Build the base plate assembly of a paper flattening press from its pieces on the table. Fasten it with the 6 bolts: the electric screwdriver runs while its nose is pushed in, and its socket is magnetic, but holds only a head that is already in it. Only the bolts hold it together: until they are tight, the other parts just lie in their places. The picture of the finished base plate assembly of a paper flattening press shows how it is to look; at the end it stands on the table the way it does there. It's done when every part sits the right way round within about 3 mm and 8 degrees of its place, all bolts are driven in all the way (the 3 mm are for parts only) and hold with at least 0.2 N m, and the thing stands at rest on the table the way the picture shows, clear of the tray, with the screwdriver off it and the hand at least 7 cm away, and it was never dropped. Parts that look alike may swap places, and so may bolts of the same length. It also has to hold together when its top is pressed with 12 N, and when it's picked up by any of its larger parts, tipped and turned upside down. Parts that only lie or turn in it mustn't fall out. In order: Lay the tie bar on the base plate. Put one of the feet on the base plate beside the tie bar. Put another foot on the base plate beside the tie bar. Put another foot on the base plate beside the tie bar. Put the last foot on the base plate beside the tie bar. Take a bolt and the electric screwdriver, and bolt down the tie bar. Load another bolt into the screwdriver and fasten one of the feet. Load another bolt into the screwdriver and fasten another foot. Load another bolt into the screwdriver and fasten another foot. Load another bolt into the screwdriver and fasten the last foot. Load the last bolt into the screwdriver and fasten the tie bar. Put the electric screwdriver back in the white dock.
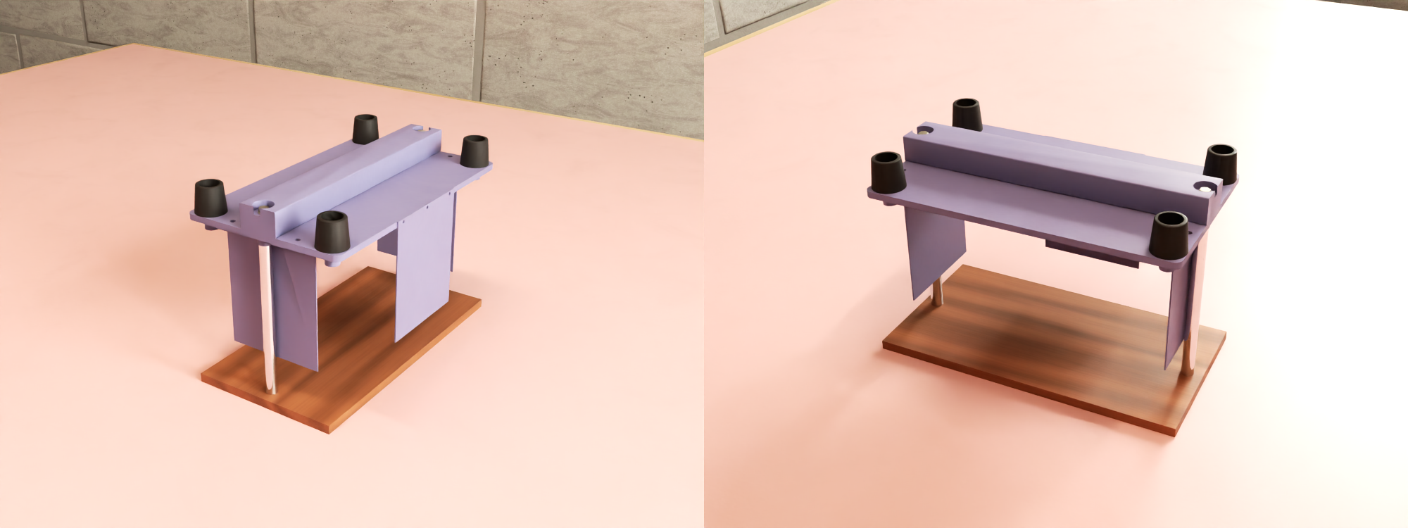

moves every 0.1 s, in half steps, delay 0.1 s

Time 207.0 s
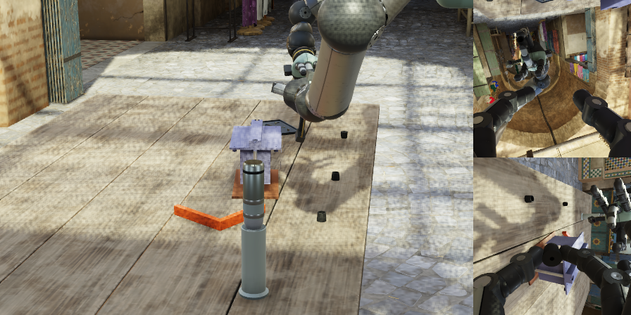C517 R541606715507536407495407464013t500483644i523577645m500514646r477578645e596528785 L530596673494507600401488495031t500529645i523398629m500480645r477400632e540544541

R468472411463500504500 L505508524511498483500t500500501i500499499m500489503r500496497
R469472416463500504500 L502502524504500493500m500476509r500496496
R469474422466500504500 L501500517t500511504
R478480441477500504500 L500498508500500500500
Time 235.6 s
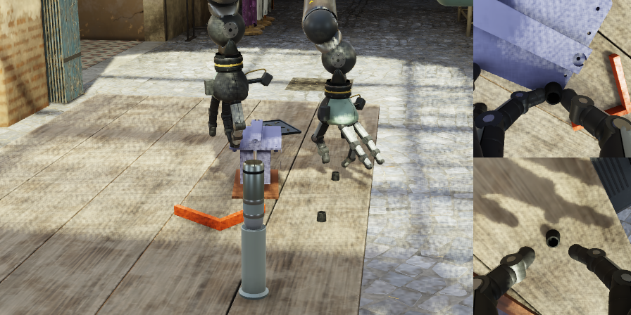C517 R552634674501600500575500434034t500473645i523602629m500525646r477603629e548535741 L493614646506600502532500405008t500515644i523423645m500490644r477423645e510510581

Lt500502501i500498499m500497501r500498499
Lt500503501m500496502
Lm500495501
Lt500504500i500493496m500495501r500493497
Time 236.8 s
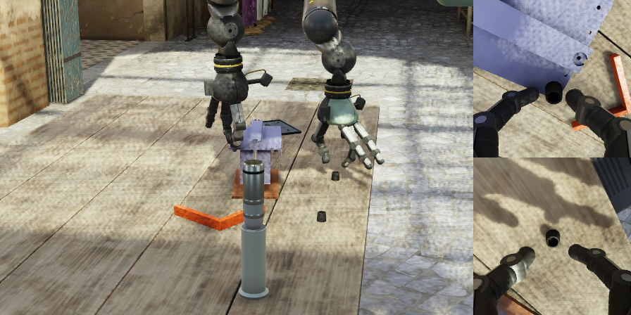C517 R552634674501600500575500434034t500473645i523602629m500525646r477603629e548535741 L493615646506600502532500405027t500523645i523397629m500478647r477398630e510510581

hold
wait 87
R503502500
R503512500
R503520500
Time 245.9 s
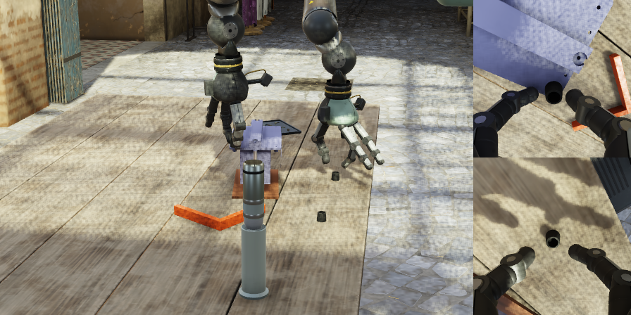C517 R552636674501600500575500434034t500473645i523602629m500525646r477603629e549535741 L493615646506600502532500405027t500523645i523397629m500478647r477397629e510510581

R503526500
R503526500
R500520500
R500514500
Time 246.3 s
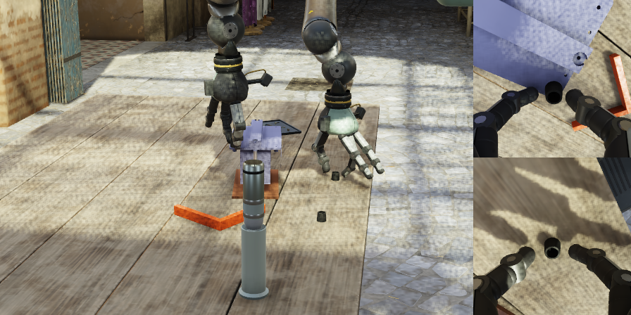C517 R552641674501600501575500434034t500473645i523602629m500525646r477603629e550538740 L493615646506600502532500405027t500523645i523397629m500478647r477397629e510510581

hold
hold
Rt500501500
Rt500505500m500496500
Rt500508500m500493500
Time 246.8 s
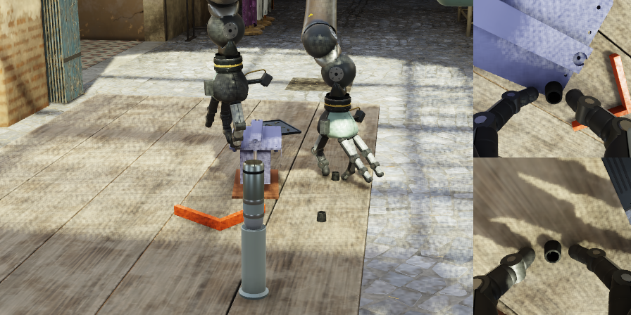C517 R552642674501600500575500434032t500474645i523602629m500524646r477603629e550539740 L493615646506600502532500405027t500523645i523397629m500478647r477397629e510510581

Rt500511500m500490500
hold
Rt500504499i500499501m500495499r500499501
Rt500507498i500496504m500490497r500497503
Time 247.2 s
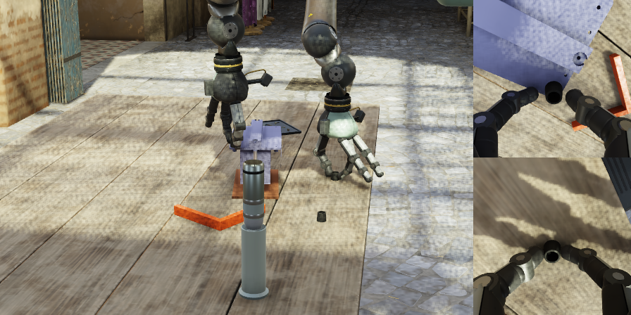C517 R552642674501600500575500434015t500483645i523602629m500516646r477603629e550539740 L493615646506600502532500405027t500523645i523397629m500478647r477397629e510510581

Rt500509496i500494505m500486494r500493506
Ri500494505m500487495r500492506
Rt500509497i500494505m500487495r500493506
Ri500494505r500494505
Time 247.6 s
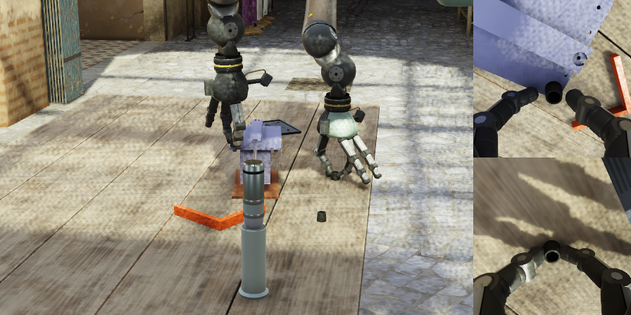C517 R552642674501600500575500434012t500484644i523596635m500514646r477594636e550539740 L493615646506600502532500405027t500523645i523397629m500478647r477397629e510510581

Ri500493505r500493504
Rr500495503
hold
Ri500496502
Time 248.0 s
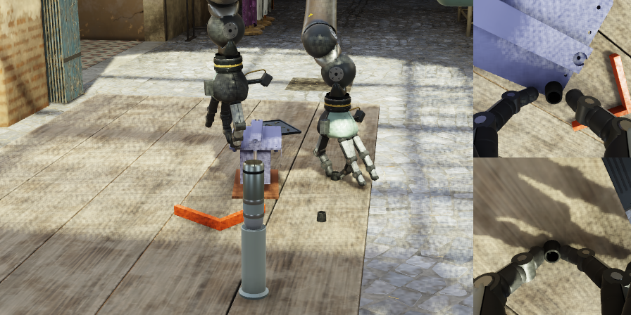C517 R552642674501600500575500434012t500484645i523589640m500514646r477585643e550539740 L493615646506600502532500405027t500523645i523397629m500478647r477397629e510510581

Ri500495503
Ri500495503
Ri500495503
hold
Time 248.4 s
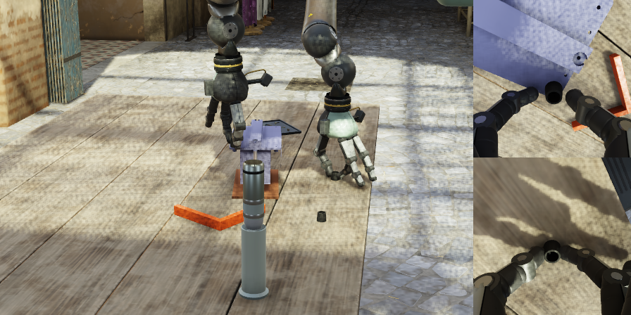C517 R552642674501600500575500434012t500484645i523584643m500514646r477584643e550539740 L493615646506600502532500405027t500523645i523397629m500478647r477397629e510510581

Ri500498501
hold
hold
hold
Ri500499500
hold
Ri500499500
Ri500498501
Ri500497501
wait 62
R500496500 L503496500
R501490501 L503492500
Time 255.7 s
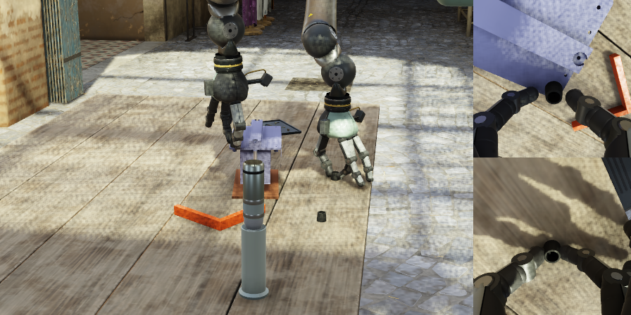C517 R552642674501600500575500434012t500484645i523577645m500514646r477584643e550538740 L493614646506600502532500405027t500523645i523397629m500478647r477397629e510510581

R503484500 L501482499
R500474500500492500500 L504470496
R492462500500478500500 L510462493500502500500t500503500m500498500
R475454507500454500500 L522462485500510500500m500497500
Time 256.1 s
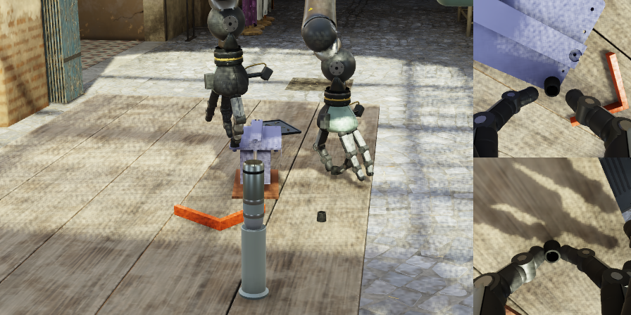C517 R551636674501600500580500440012t500484645i523577645m500514646r477584643e549535741 L494609645505600502532500405028t500524645i523397629m500478647r477397629e510507579

R461450513500432500500 L536466473500518500500t500503500
R452448516500416500500 L550478461499524501500
R452450516500410500500e476434508 L561488455500530503500e508484456
R453452519500410500500 L569502449500534503500
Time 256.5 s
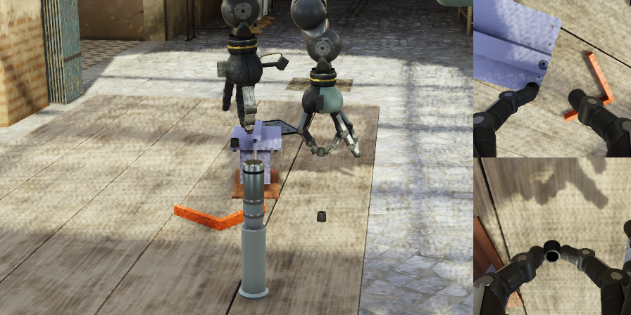C517 R541626677500600501600500494012t500484645i523577645m500514646r477584643e544522743 L503604637504600501514501401033t500526645i523397629m500475647r477397629e511503570

R451452520500408500500 L572510446500534503500
R447450522499408501500 L569518449499532501500
R447452522500408500500 L565526451499532501500
R447452522500406500500 L562538451499532501500
